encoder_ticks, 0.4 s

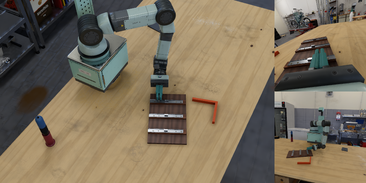R joints -42 80 -2 111 -77 77 10, 360 -8 49, 44 -89 -15, -90 -45 1, 5. Camera 917 -1001 1465, -37 53 -77, 86 51 -6
1569,2955,2025,3312,1174,2921,2160,5

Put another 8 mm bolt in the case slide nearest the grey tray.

1570,2961,2024,3302,1174,2921,2157,4
